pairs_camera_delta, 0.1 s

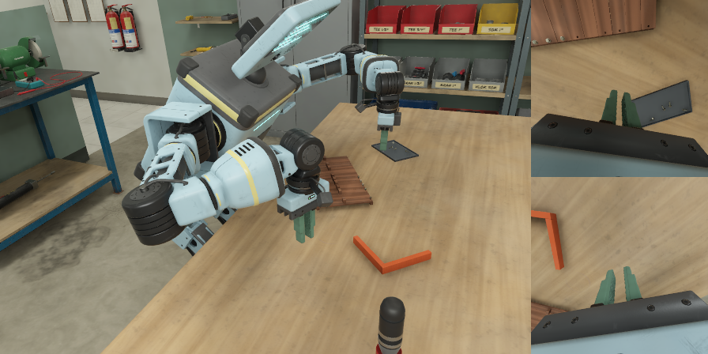R 88 127 957, 7 88 47, -77 35 -53, 17. L 387 -104 1410, 4 87 48, 28 -48 84, 10. Base. Camera 674, -7 -88 -47

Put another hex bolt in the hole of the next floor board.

R: position x=+0 y=-1 z=+0 rotation rx=+0.0 ry=+0.1 rz=+0.0 | L: position x=+33 y=-19 z=+34 rotation rx=-4.9 ry=+14.3 rz=-8.9 | base forward=+0 left=+0 turn_left=+0.0
